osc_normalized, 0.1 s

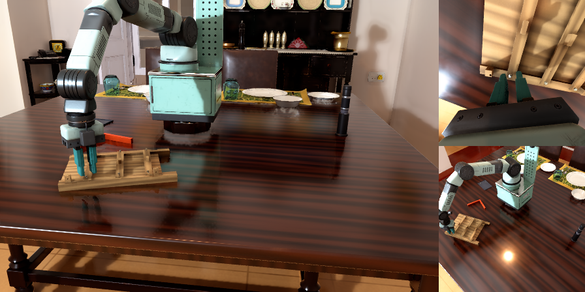R 598 -142 51, 0 0 -100, -70 71 0, 20. Camera 1436 313 429, -94 -12 -33, -13 99 1

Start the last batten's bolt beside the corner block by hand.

[0.000, 0.000, -0.016, -0.005, 0.005, 0.000, 0.57]
